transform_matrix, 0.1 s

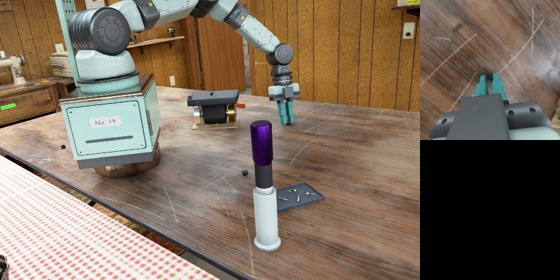R 523 197 16, 3 -20 -98, -98 -18 0, 15. Camera 243 -975 408, 0 94 -35, 99 -4 -10
matrix: 0.174 -0.984 0.033 0.523 -0.963 -0.177 -0.203 0.197 0.205 0.004 -0.979 0.016; gripper: 0.015

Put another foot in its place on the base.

matrix: 0.173 -0.984 0.035 0.523 -0.965 -0.177 -0.193 0.197 0.196 0.000 -0.981 0.016; gripper: 0.009
